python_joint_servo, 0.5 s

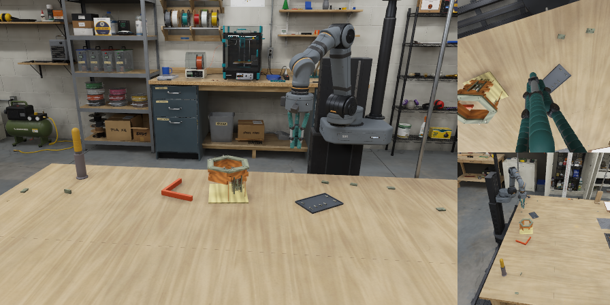R joints 25 21 5 119 -18 65 89, 389 -267 183, 0 -1 -100, -45 89 -1, 14. Torso joints 681. Base. Camera 1674 -420 595, -94 -8 -33, -9 100 0
arm.servo_j([0.443, 0.368, 0.093, 2.077, -0.318, 1.138, 1.555])
arm.gripper.move(0.014)
torso.move(0.681)
base.move(0.000, 0.000, 0.000)

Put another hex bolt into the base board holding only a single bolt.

arm.servo_j([0.426, 0.373, 0.104, 2.082, -0.303, 1.112, 1.589])
arm.gripper.move(0.017)
